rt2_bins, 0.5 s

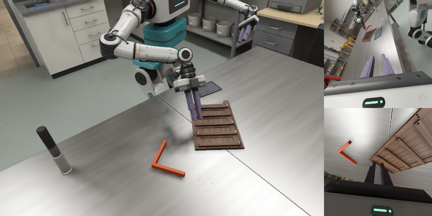R 503 -477 90, 45 -39 -80, 49 86 -15, 18. L 439 282 124, 10 -91 -41, -77 19 -61, 27. Base. Camera 798 -1084 703, -48 61 -64, 82 56 -8

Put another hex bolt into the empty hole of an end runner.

0 105 179 144 94 126 63 225 128 128 128 128 128 128 201 128 128 128
